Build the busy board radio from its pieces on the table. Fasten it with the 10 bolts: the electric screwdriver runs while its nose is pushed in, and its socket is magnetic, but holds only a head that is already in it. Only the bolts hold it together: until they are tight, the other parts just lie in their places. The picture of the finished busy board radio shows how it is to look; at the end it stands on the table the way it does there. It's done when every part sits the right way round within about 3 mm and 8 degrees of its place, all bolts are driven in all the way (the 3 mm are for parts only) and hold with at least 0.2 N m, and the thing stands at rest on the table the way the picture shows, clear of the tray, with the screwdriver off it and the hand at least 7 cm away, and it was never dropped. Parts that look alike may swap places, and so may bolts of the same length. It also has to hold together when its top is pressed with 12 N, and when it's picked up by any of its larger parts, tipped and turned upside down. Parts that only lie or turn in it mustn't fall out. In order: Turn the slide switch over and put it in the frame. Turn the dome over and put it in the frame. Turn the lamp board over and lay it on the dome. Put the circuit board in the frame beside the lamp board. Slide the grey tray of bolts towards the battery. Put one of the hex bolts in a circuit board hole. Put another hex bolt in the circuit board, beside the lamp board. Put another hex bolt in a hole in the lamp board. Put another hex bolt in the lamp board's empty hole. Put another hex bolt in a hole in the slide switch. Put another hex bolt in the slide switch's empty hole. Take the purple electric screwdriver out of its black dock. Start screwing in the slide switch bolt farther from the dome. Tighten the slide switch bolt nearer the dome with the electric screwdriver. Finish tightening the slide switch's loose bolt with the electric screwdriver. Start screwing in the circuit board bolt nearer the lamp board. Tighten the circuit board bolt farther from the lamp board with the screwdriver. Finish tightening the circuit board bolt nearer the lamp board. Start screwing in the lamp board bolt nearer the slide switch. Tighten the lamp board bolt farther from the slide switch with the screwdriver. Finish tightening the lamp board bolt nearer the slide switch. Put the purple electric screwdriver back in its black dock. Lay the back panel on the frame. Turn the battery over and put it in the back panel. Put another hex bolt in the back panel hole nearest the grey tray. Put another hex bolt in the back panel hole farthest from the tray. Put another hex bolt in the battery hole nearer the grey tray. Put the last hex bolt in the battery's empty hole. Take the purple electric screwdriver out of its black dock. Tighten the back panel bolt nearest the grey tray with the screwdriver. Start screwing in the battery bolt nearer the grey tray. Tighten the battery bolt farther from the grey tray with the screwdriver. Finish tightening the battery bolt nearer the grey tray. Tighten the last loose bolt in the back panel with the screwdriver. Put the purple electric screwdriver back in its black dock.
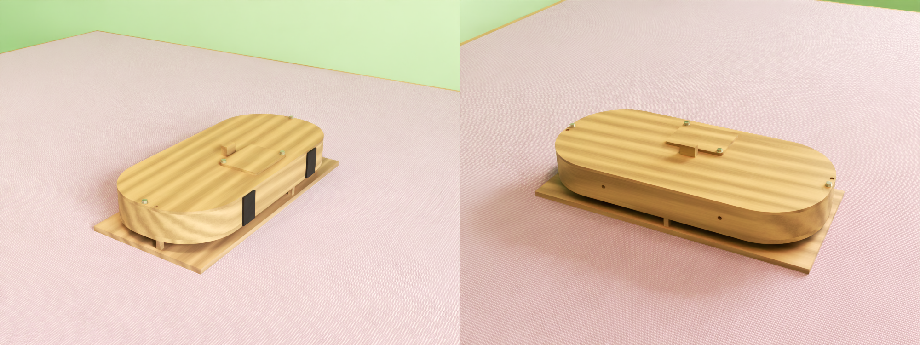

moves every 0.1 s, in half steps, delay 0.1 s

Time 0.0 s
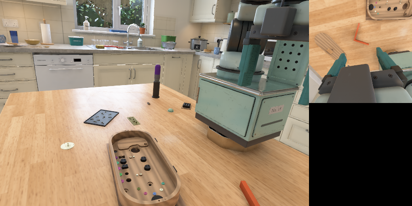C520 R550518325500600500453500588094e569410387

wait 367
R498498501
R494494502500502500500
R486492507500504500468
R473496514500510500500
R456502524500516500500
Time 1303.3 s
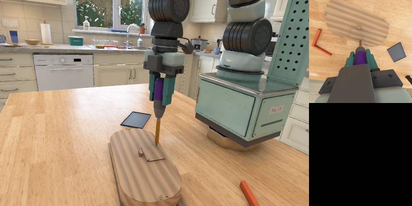C520 R506542370499600499424500565035e541414399

hold
R500504500
R500506500
R500506500
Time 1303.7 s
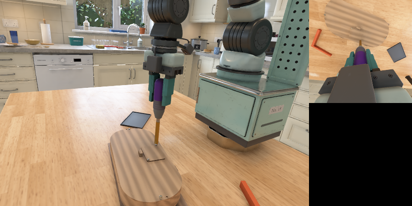C520 R506542370499600499424500565035e541415399

R500506500
hold
hold
R500500500
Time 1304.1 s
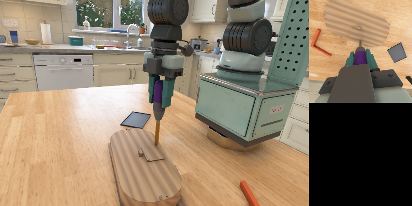C520 R506543370499600499424500565035e540415398

hold
R500500500
hold
hold
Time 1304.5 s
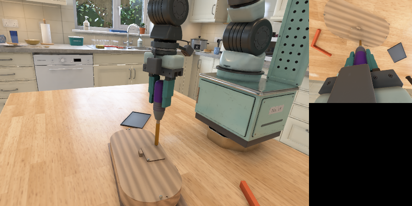C520 R506543370499600499424500565035e540415398

hold
hold
hold
hold
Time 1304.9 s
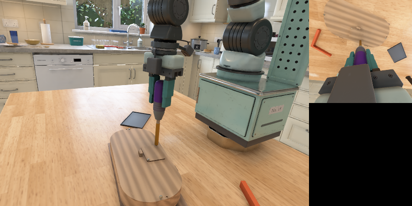C520 R506543370499600499424500565035e540415398

hold
hold
hold
hold
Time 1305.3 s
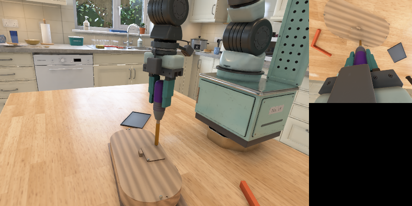C520 R506543370499600499424500565035e540415398

R500502500
R500504500
R500506500
hold
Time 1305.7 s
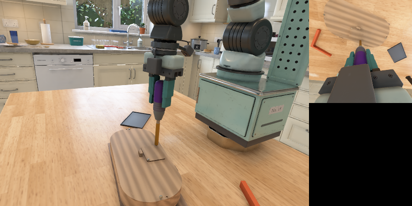C520 R506543370499600499424500565035e540415398

R500506500
hold
hold
R500506500
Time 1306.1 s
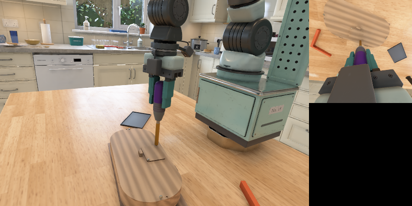C520 R506544370499600499424500565035e540415398

hold
R500506500
R500506500
hold
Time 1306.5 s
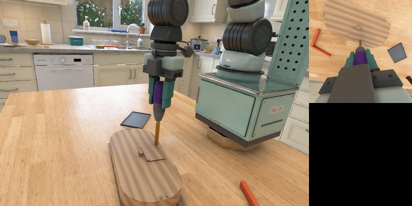C520 R506544370499600499424500565035e540416398

R500506500
hold
R500506500
R500508500
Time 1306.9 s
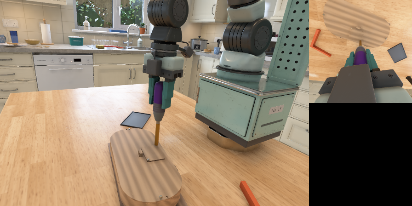C520 R506544370499600499424500565035e540416398

hold
R500506500
hold
R500506500
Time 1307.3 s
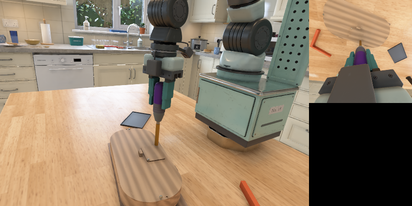C520 R506544370499600499424500565035e539416398

hold
hold
R500508500
hold
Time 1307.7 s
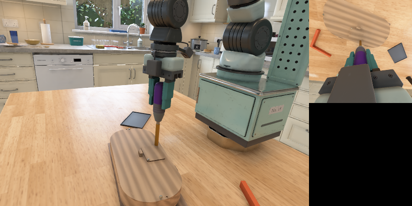C520 R506544370499600499424500565035e539416398

R500506500
hold
R500506500
R500508500
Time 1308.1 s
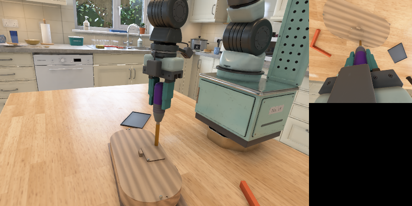C520 R506545370499600499424500565035e539416397

hold
hold
hold
hold
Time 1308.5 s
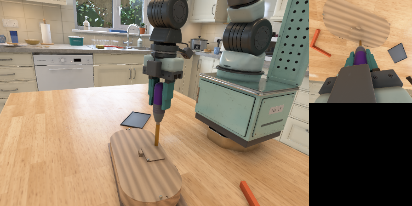C520 R506545370499600499424500565035e539416397

hold
R500508500
hold
hold
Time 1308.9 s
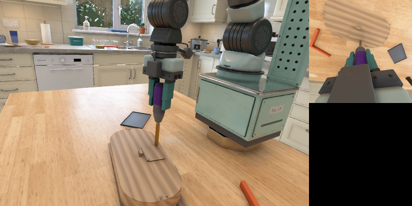C520 R506545370499600499424500565035e539416397

hold
hold
hold
hold
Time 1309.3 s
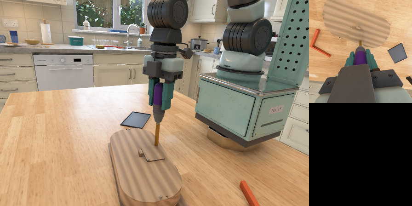C520 R506545370499600499424500565035e539416397

hold
hold
hold
hold
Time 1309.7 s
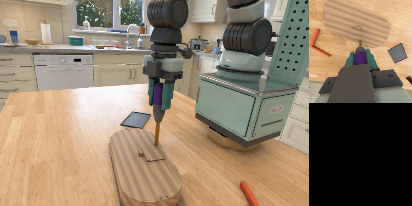C520 R506545370499600499424500565035e539416397

hold
hold
hold
hold
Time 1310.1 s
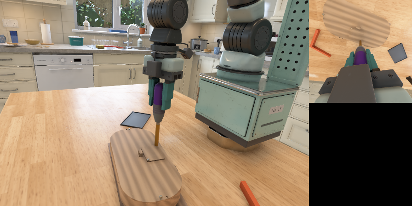C520 R506545370499600499424500565035e539416397

hold
hold
hold
hold
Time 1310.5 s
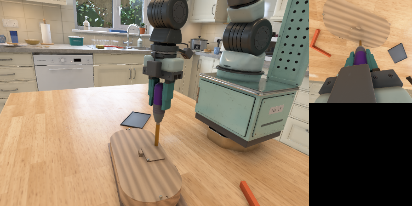C520 R506545370499600499424500565035e539416397

hold
hold
R500506500
R498504501497500499500
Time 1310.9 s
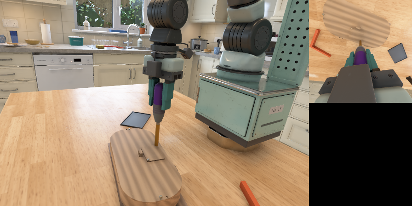C520 R506545370499600499424500565035e539416397

R495502504497500497500
R491502505494500494500
R486504509490500491500
R481504513486500486500
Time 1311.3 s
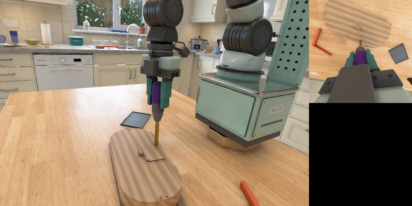C520 R505545371503600496424505565035e537416400

R478504516483500483500
R475506519483500481500
R475508519483500481500
R476508521480502480500
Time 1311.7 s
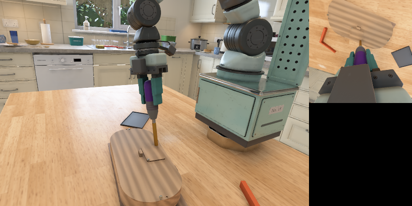C520 R501545375518597485426523563035e528420411

R478508521483502481500
R481506517484500485500
R484502514487500488500
R489500510490500491500
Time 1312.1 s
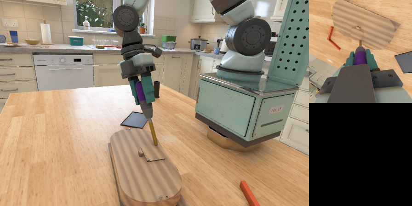C520 R496546379530591472431541559035e519426422

R493500505495500493500
R496500501
R497494503
R497488503
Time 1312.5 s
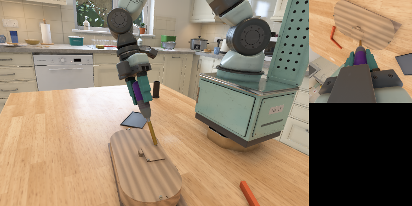C520 R495546380534589470432545558035e516429425

R495484504
hold
hold
hold
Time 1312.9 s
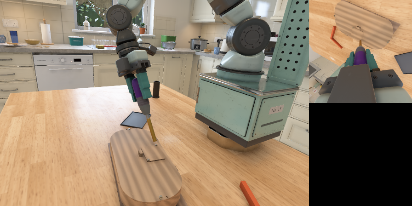C520 R494544380533589470432545558035e517428425

hold
Re501498491
hold
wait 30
R501496496
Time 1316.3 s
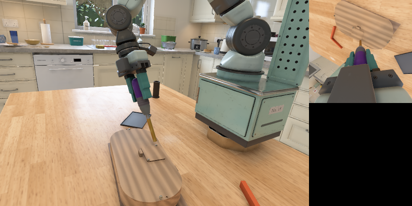C520 R494544380533589470432545558035e518428424

R501492491502502499500
R503490478506502500500
R507490466511504500500
R512490449516506503500
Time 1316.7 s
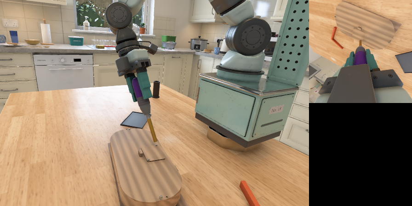C520 R495543376533590473433543561035e519426420

R513492442518508504500
R513492436518508504500
R513492434519510506500
R514494431518510508500
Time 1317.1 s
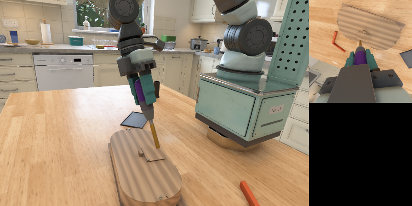C520 R498542365530594482436533569035e521425410

R514496431517510511500
R515494429515510512500
R514492433513510512500
R514492431511510513500
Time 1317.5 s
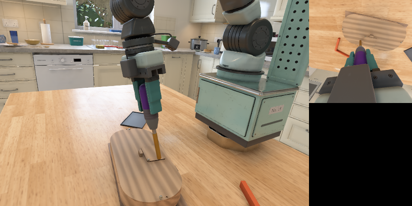C520 R501541351521597492439520577035e527424396

R516492426509510514500
R514492425507512514500
R512494426505512515500
R511494430505510515500
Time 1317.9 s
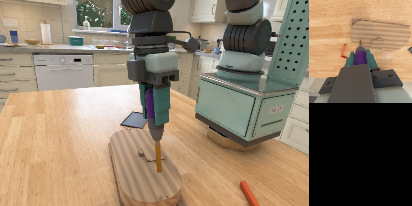C520 R503540336511599497444509583035e533424384

R512496438503508516500
R508498450500508513500
R506500464499506509500
R503500478
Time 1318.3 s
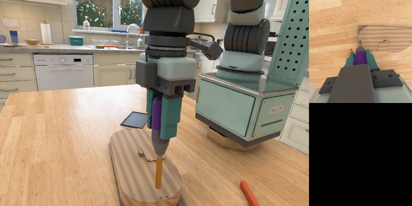C520 R505540324501600499449502586035e539426375

R502500489501500504500
R501500497501500502500
hold
R500498500
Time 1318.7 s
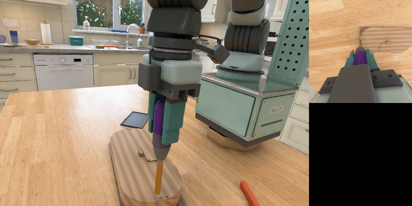C520 R506540322499600499450500586035e540427373

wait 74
R503500501
R505502502
R506504504
R506506504
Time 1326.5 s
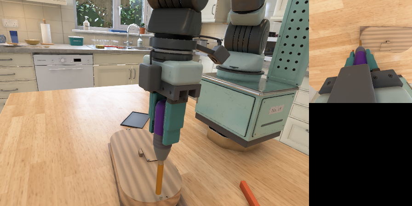C520 R506540322499600499449500586035e541427373

R506506504
R505506502
R503506503
hold
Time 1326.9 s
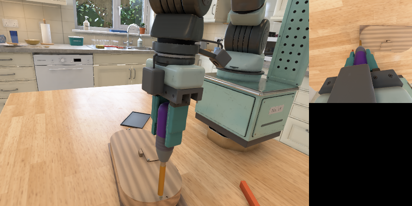C520 R507542323499600499450501586035e541427373

hold
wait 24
R502498499
R502500499
hold
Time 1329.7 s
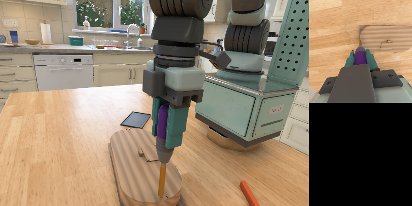C520 R508542323499600499450500586035e541427372

R500502500
R500504500
R500506500
R500506500
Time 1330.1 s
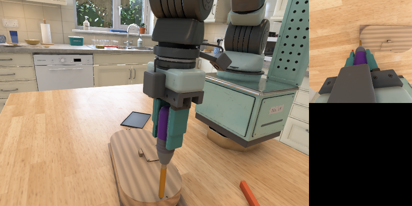C520 R508543323499600499449501586035e540427372

hold
R500502500
R500500500500488500500
R500500500500472500500
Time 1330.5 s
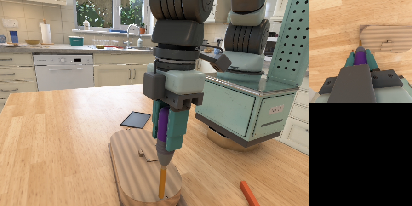C520 R508543323499600499449500586035e540427372

R500502500500464500500
R500500500500464500500
R500500500500464500500
R500500500500464500500
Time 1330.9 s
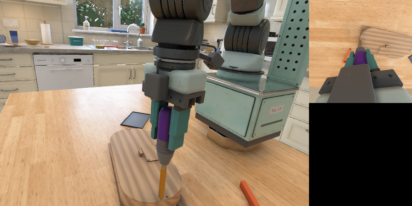C520 R508543323499600499432500573035e539428373

R500500500500466500500
R500500500500466500500
R500500500500464500500
R498500501500464500500
